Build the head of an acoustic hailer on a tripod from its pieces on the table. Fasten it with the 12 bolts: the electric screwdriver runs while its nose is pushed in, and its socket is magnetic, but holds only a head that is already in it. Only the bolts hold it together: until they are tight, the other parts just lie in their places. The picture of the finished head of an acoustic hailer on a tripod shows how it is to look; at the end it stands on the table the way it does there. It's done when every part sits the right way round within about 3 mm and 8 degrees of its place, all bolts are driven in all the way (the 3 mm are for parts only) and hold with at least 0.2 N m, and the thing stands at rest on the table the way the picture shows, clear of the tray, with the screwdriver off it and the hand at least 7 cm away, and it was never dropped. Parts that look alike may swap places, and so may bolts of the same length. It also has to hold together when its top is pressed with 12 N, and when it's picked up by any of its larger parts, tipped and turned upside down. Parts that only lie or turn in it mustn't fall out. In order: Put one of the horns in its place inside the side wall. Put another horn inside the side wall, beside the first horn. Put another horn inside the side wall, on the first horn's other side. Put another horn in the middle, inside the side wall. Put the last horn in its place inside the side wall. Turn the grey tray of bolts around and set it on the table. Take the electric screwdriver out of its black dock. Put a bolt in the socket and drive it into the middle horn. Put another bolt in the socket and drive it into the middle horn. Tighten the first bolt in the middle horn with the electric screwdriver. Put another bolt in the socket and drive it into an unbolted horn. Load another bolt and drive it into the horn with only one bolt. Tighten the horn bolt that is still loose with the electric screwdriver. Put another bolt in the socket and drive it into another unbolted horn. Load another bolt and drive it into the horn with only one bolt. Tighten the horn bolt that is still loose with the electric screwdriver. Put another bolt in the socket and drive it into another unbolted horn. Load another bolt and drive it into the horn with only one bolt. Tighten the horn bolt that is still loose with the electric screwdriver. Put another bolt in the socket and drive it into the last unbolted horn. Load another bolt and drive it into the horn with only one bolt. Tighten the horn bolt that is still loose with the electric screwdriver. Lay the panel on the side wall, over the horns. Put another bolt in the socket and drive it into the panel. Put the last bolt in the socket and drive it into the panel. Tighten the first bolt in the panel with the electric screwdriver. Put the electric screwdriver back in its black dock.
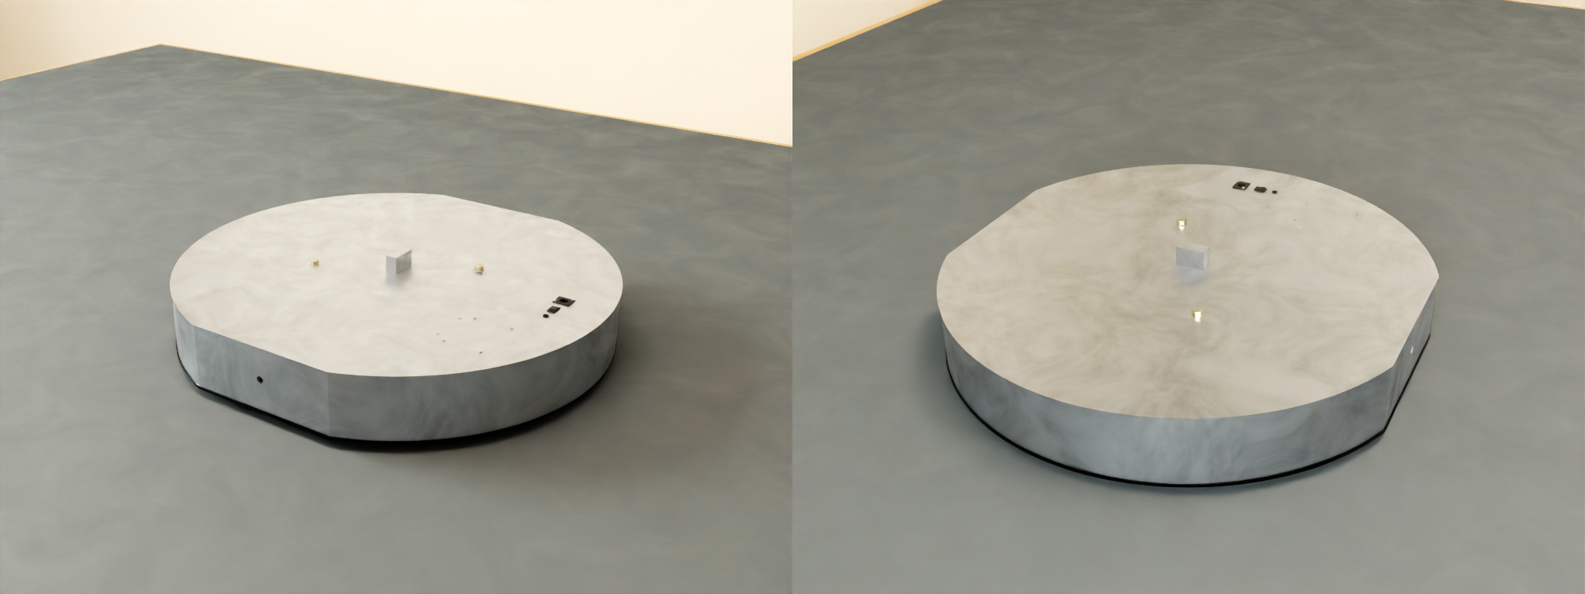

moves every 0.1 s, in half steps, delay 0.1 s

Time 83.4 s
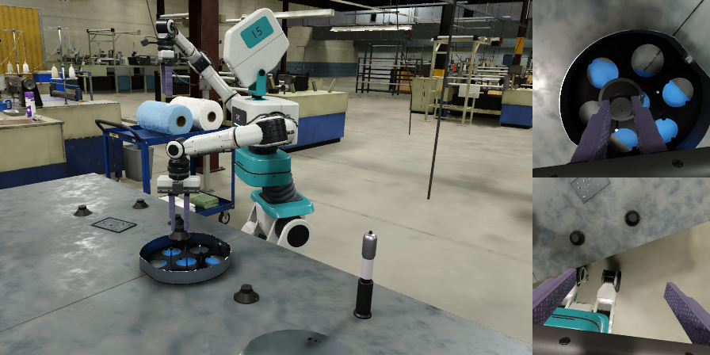C516 R400542706500600499464501593128e425509766 L436638577499600499600501509030e507553561

hold
hold
hold
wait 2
L502500499500494500500
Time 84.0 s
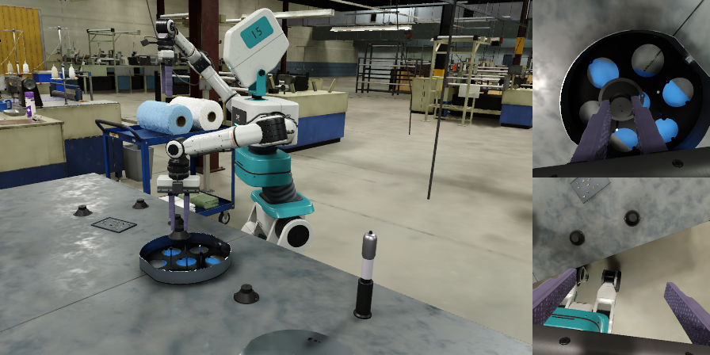C516 R400542706500600499464501593128e425509766 L436638577499600499600501509030e507553561

L506502494500486500500
L511502487500472500500
L515502482500458500500
L519502477500448500500
